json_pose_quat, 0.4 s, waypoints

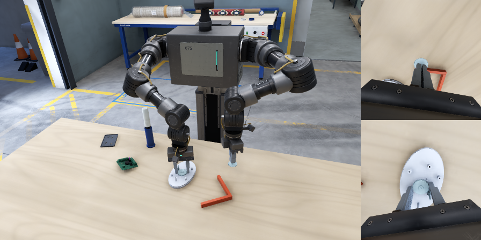R 511 2 29, 0 0 -100, 35 -94 0, 41. L 471 221 107, 0 0 -100, 87 49 0, 2. Base. Camera 1369 365 865, -79 -32 -52, -33 94 -7
{"right": {"position": [0.511, 0.002, 0.029], "rotation": [0.002, 0.985, 0.175, 0.001], "gripper": 0.041}, "left": {"position": [0.471, 0.221, 0.107], "rotation": [0.001, -0.504, -0.864, 0.000], "gripper": 0.002}, "base": [0.000, 0.000, 0.000]}

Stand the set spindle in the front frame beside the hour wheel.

{"right": {"rotation": [0.002, 0.985, 0.173, 0.001], "gripper": 0.056}, "left": {"gripper": 0.000}, "base": [0.000, 0.000, -0.001]}
